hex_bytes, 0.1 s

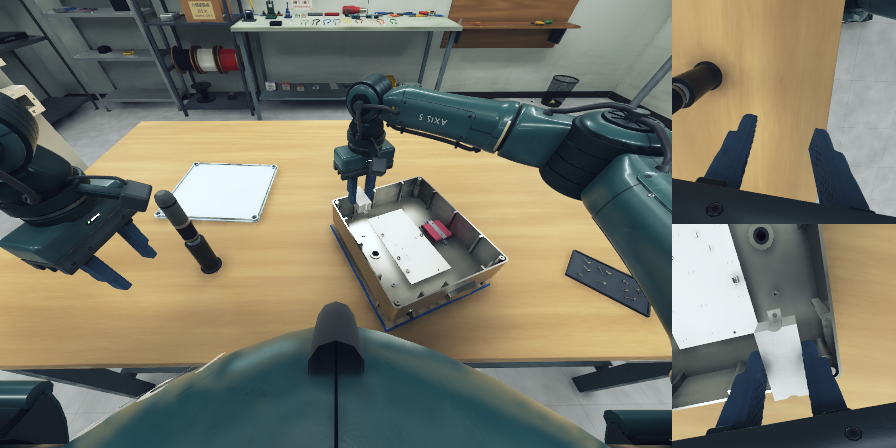R 54 364 413, 0 100 -1, -92 0 -38, 29. L -298 306 192, 0 100 0, -17 0 -98, 44. Base. Head 0 48. Camera 504, 0 74 67, 100 0 0

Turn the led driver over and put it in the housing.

80B7F6892800800800D818008008008008008009A7800800800800800
